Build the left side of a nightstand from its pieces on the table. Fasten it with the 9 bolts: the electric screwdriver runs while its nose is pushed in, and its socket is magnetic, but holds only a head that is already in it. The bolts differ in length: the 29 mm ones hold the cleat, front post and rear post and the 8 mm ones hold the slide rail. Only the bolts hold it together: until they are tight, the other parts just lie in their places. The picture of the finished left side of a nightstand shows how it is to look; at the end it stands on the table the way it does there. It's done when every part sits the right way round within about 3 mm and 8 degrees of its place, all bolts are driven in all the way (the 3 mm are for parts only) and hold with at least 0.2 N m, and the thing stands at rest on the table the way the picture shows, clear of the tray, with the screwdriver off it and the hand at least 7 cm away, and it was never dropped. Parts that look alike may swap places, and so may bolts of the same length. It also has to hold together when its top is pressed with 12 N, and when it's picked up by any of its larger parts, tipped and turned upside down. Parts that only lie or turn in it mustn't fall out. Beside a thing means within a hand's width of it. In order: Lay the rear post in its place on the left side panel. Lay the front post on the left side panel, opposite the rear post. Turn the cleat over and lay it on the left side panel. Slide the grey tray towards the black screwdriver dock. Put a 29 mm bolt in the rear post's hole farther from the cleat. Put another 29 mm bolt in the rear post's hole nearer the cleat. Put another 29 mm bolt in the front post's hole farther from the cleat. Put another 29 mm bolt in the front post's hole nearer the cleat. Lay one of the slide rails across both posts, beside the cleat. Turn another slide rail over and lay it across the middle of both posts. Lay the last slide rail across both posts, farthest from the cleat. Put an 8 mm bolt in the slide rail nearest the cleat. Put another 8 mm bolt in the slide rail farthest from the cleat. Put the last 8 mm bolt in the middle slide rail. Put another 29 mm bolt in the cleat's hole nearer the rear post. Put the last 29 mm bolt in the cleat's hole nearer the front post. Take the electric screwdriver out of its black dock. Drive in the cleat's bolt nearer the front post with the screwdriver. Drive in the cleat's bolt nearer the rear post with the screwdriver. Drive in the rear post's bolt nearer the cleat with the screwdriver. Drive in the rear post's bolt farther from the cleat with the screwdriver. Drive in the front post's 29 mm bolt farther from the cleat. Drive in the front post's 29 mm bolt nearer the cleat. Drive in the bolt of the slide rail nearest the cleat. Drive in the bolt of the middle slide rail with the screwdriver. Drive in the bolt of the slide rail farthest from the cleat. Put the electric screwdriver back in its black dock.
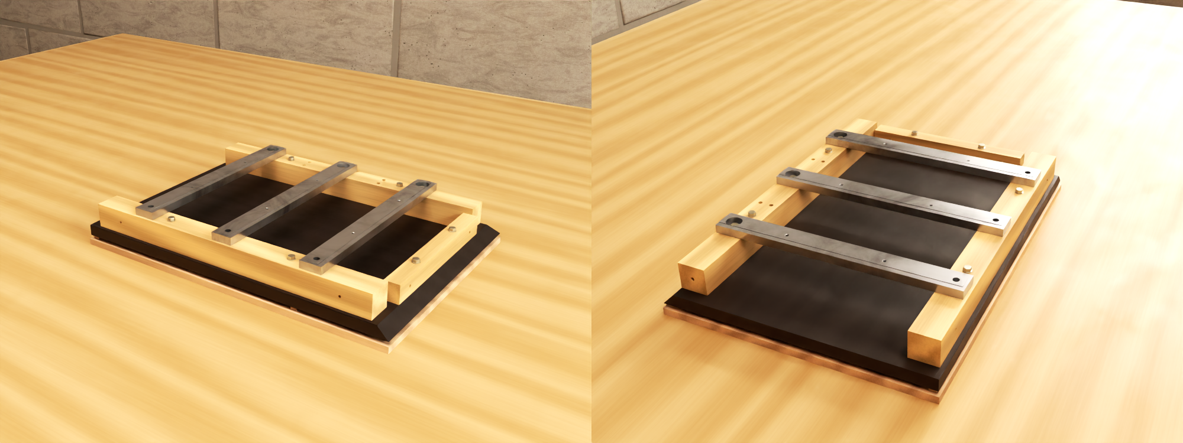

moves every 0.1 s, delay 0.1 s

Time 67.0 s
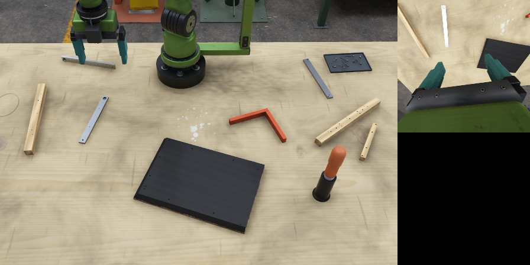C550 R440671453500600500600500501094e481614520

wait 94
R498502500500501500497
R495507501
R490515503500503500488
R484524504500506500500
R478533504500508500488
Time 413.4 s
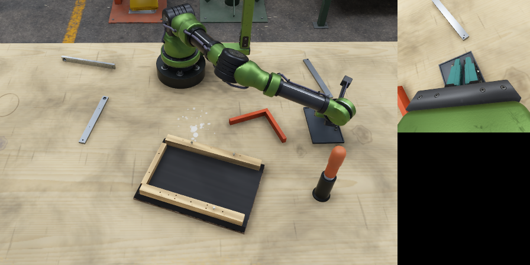C550 R601741477514570570598501480012e521680458

R501504501
R500502501
R500501500
hold
hold
R500501500500500500488
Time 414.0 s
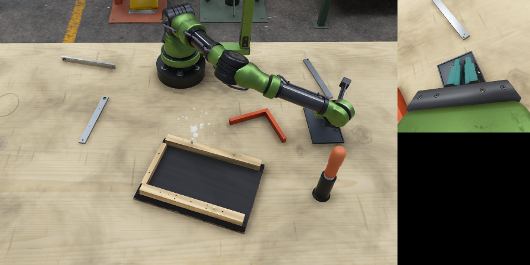C550 R601742477514570570598501480012e521681458

hold
hold
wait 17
R499499500
R499496500
R499489499499500500500
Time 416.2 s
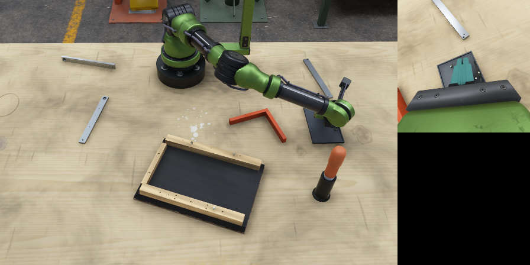C550 R601742477514570570598501480002e521680458

R498482499
R492478496497500500500
R484477491495501501500
R475477483492501502500
R466479476489501503500e470469498
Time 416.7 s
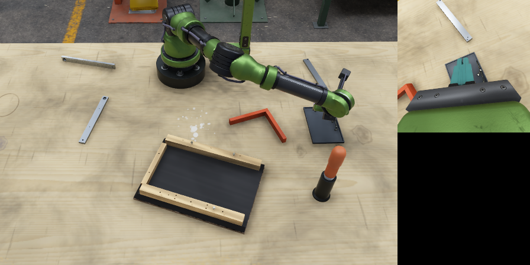C550 R596732474514575565598500478002e514669457

R460482471487501503500
R459483469486501504500
R458486469485501504500
R458488470485501504500
R456491470484501505500e470472512
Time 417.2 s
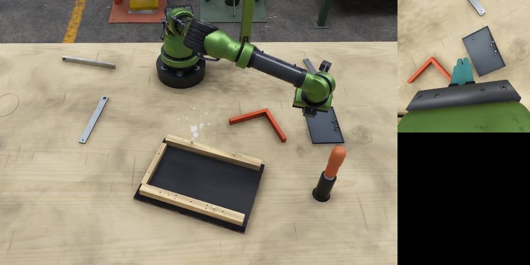C550 R575723459511589544597499476002e496651460

R452493470484501505500
R449495470483501505500
R447496470482502505500
R447497471482502506500e472475523
R447499470482501506500
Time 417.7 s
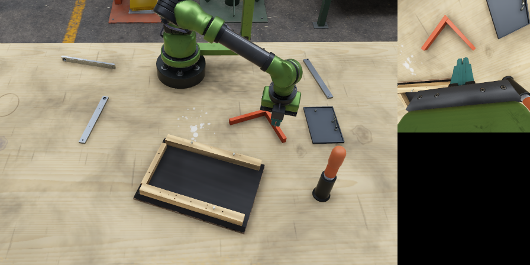C550 R549720442504599513596499473002e480637471

R448501470482501506500
R449502468482502506500
R451503468481502506500e486486521
R450503471481502506500
R451503473482502506500
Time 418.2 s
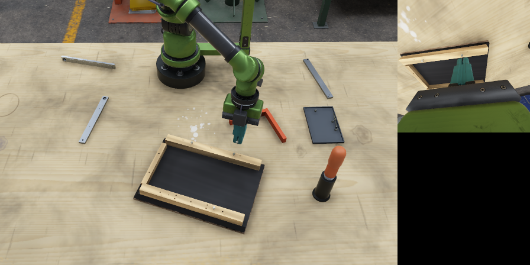C550 R524720427495598483596500471002e472629480

R453504472483502505500
R454505471484501505500e494496508
R453506471484501506500
R454506472484501506500
R460506475486501505500
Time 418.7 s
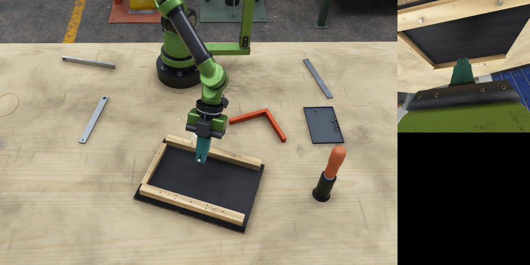C550 R498723412485587454595500468002e469626487

R468506480489501504500
R478504486492501503500
R487502492495501501500
R494500497
R498500499
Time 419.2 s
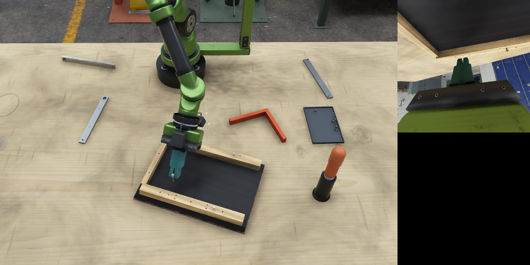C550 R483726402479576439594500467002e467627485

hold
hold
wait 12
R499502498
R498504496
R497507493
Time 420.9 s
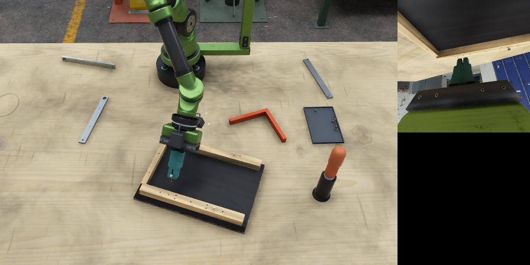C550 R483726402479576439594500467002e467628484

R497510491
R496510490
R496509491e493510490
R497507494
R498506497
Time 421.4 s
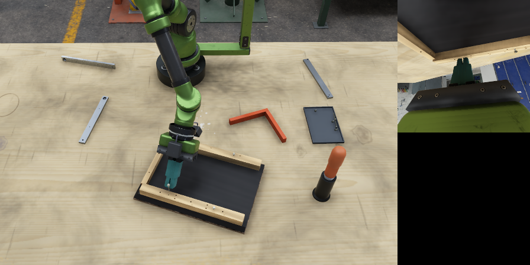C550 R481731397479576439594500467002e464632479

R499505499
R500504499
R500503500
R500502500
hold
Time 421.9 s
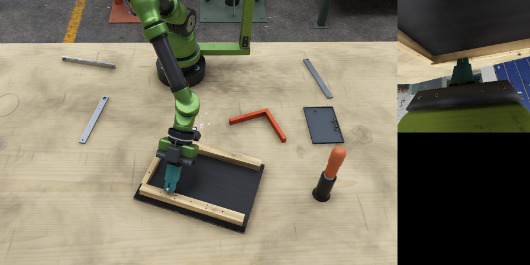C550 R480733396479576439594500467002e464633478

hold
hold
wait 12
R500501500
R500503500
R500504500500500500515
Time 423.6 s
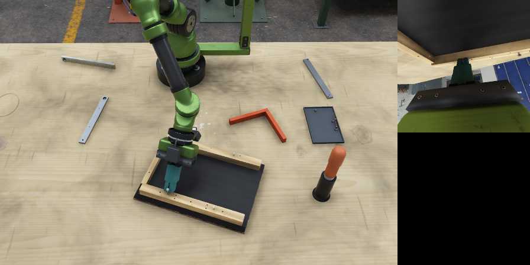C550 R481733396479576439594500467002e464634477

R500502500500500500510
hold
hold
hold
hold
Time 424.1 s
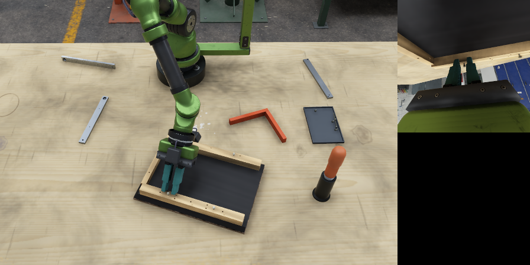C550 R481734397479576439594500467015e464634477

hold
hold
hold
hold
hold
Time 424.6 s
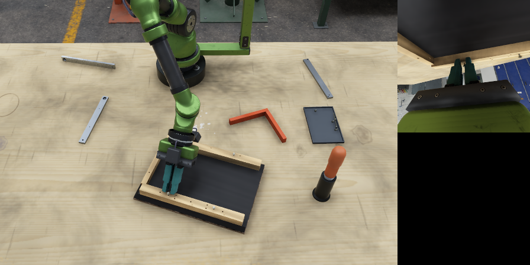C550 R481734396479576439594500467012e464634477

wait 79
R500497501
R500494501
R497489504501501500500
R493485507502502500500
R484487514504503499500
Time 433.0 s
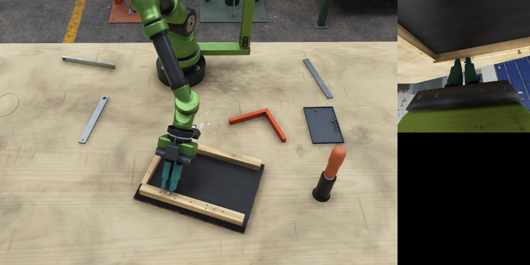C550 R480731398478577440594500466012e464632479

R475491522506504497503
R467496531509506496500
R464501538510508495513
R462503540511509495500
R462503540511509495516
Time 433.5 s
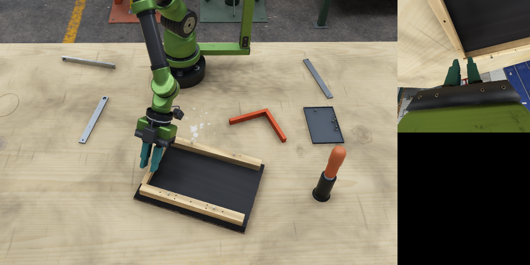C550 R464728413478586453590499456025e462625492

R464503541512509494500
R465504543513510493504e494494522
R466503542513510492500e499494518
R467501540512511491500e499496515
R468502541512511490500
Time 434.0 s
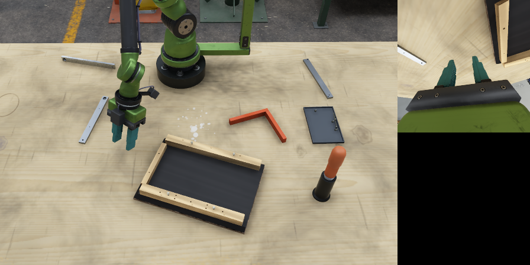C550 R443729437484597479579500439040e458621506

R470505543512511490500
R476505542511510490500
R483504538509508491500
R489503528507506494500
R494502518504504497500
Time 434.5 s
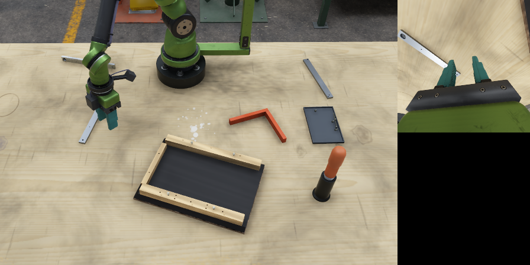C550 R432731456498600497569499427040e457620509

R497501509502502498500
hold
hold
hold
hold
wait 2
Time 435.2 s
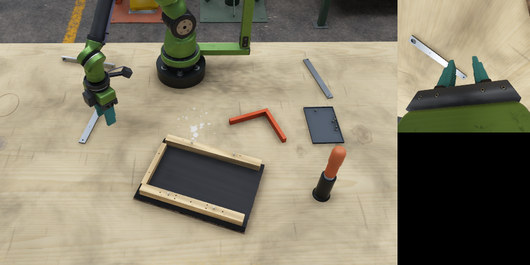C550 R431731459500600500567500425040e457620509

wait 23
R500500500500499500500
R497503503500495500500e502500497
R492506506500490500503
R485509511500481501500e497502496
R479512516500474500496e495503495
R478515519500470500500e493505494
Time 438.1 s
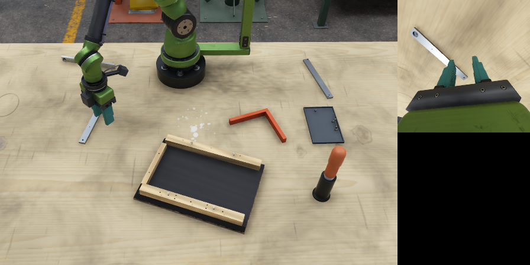C550 R426734462500600500581500441040e456621507

R478515519500471500500e491505495
R483511515500477500500
R489507509500485501500e496503496
R494503504500493501500
hold
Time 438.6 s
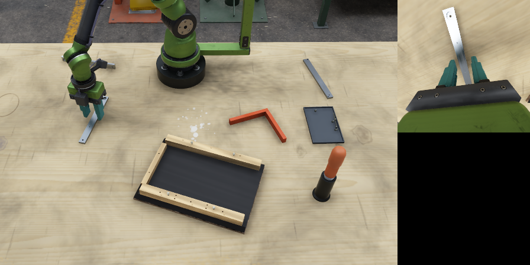C550 R418740470500600500597500477036e453623505

hold
hold
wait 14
R500503500
R500507500
R501510500e497504492
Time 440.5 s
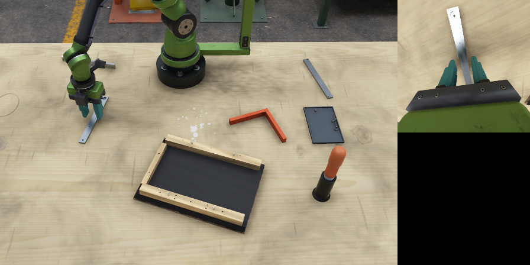C550 R417741470500600500597500477036e452624505

R501510501
R500507500
R500504500
R500501500
hold
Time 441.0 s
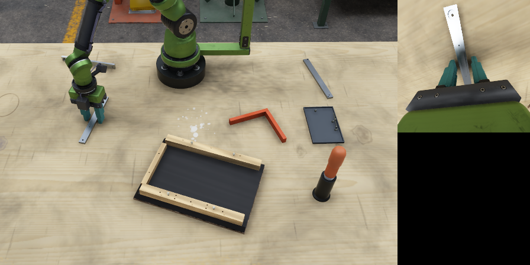C550 R418745470500600500597500477036e451625502

R500500500500500500464
R500500500
hold
hold
hold
hold
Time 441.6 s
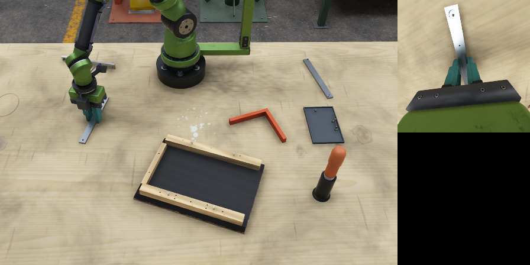C550 R418745470500600500597500477020e451625502

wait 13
R500499500
R500497501e505498498
R500493500501499500500
R501488496500495500500
R503485493500490500500e511495502
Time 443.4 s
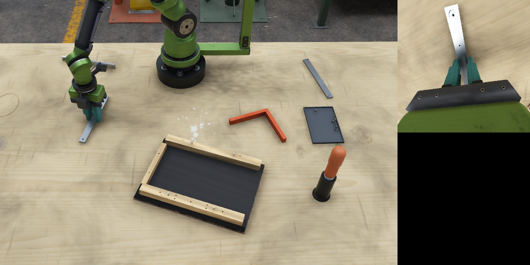C550 R418744470500600500598500478020e452624502

R508485487500482500500
R513487481500475500500
R517490475500469500500
R519493471500465500500
R519494470500464500500
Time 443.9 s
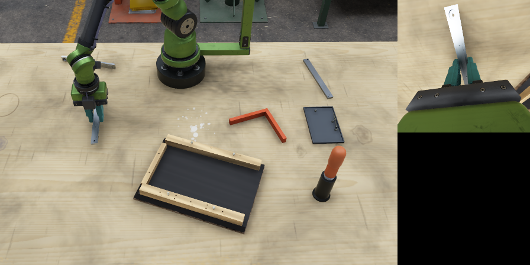C550 R424736460500600500598500522020e457622502

R519494471500463500500
R521494472500463500500
R524494473500464499500
R525493473500464499500
R525493474500463500500
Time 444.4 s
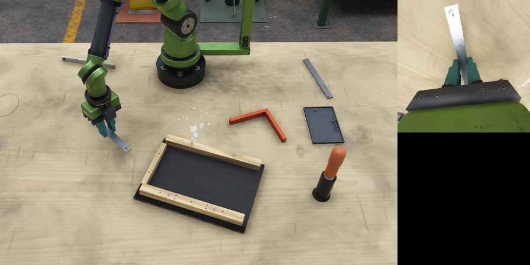C550 R434734447500600500567500574020e458623498

R526492477499463500500
R528493480499464500500
R529494482500464500500
R530494483500463500500
R530493483500463500500
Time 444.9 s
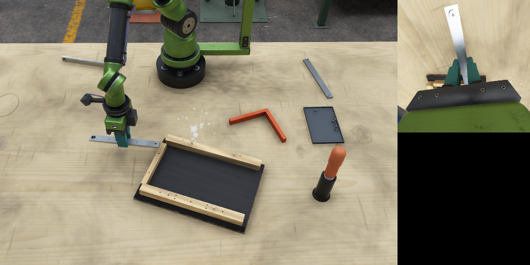C550 R448730435500600500505500600020e459624495

R531493483500464500500
R532493483500464499500
R533493483500463499500e496507490
R535493482500463500500
R534493481500464500500
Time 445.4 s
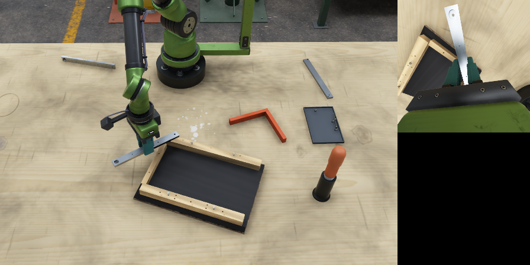C550 R466727426500600500441500581020e459626490

R531494482500468500500
R526496485500473500500
R519497489499480500500
R511498493499488499500
R505498497500494499500
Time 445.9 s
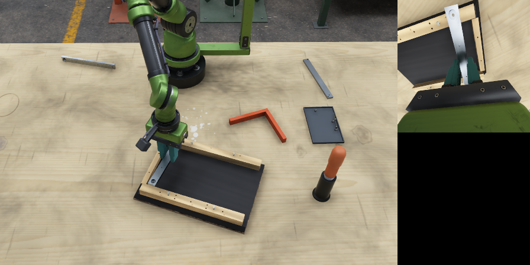C550 R480724418500600500408500538020e461630483

hold
hold
hold
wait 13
R500501500
R500505500
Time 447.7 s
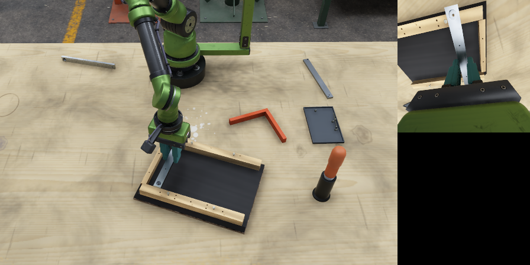C550 R482724417501600500406500533020e461631483

R500510501
R501515501
R502517501
R501514501
R499509501
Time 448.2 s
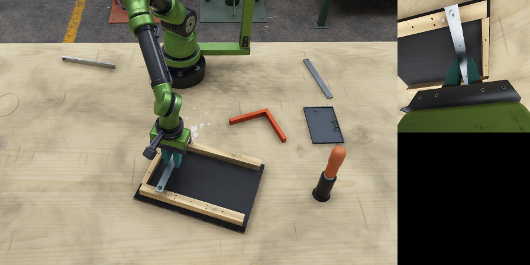C550 R482732417501600500406500533020e460633480

R499505501
R500503501
R500503501
R500503501
R500503500
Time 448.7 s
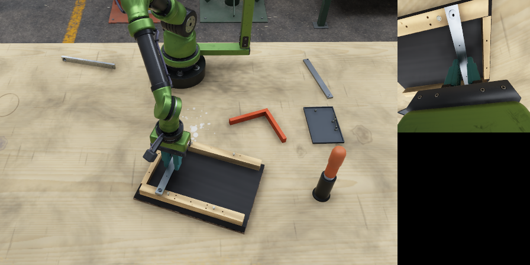C550 R482734418501600500406500533020e460634479

R500502500
hold
hold
hold
hold
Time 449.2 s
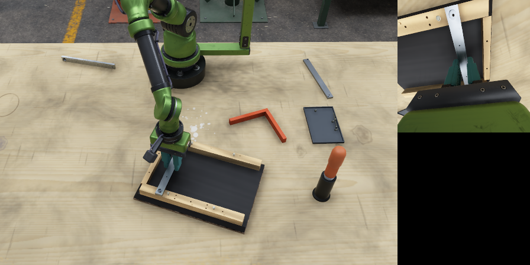C550 R482734418500600500406500533020e459634479

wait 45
R500502501500500500514
R500502501500500500513
hold
hold
hold
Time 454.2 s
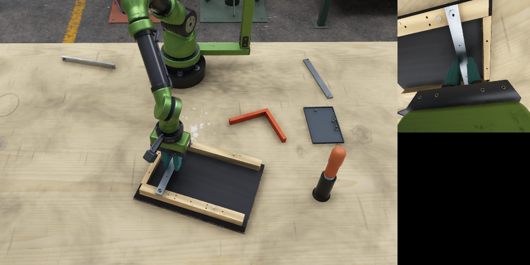C550 R482734418500600500406500533020e459634479

R500500499
R500498499
R500494499
R501490500
R503484501
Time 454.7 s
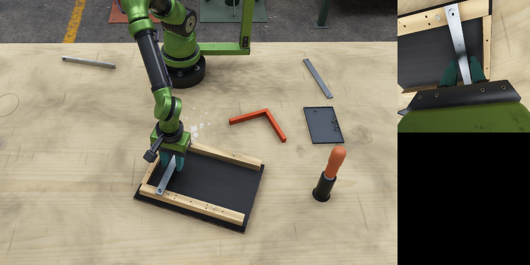C550 R482733418500600500406500533033e460633480

R509480503
R517479507
R529482511
R541488515
R549491518
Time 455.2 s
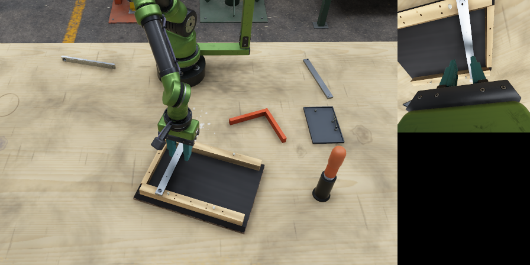C550 R489724421500600500406500533033e464629484

R551491520
R550490521e518494503
R550490521500501500500
R548492522500501500505
R547494524
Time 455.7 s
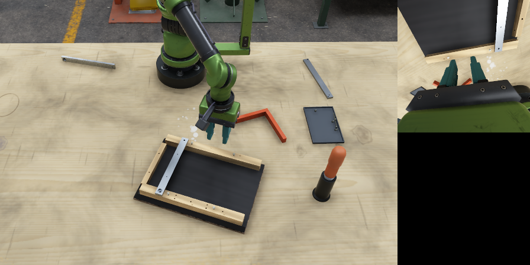C550 R518719433500600500406500534033e476624487

R547496526
R547497526
R546499527500500500507
R545500530
R543500533
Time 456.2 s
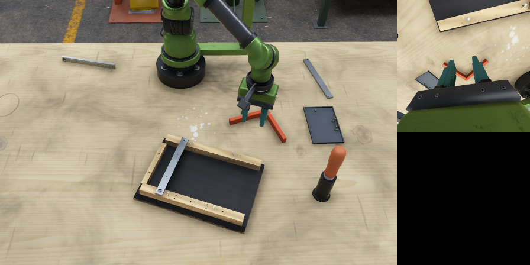C550 R543717447500600500406500534040e487624486

R541501536
R538502539
R535503541
R533504542
R532503542
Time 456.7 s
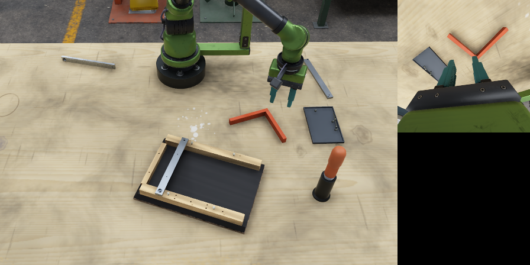C550 R562718465500600500406500534040e497625487

R530504543
R526506544
R521509546
R517512548
R514514548500501499500e520506505
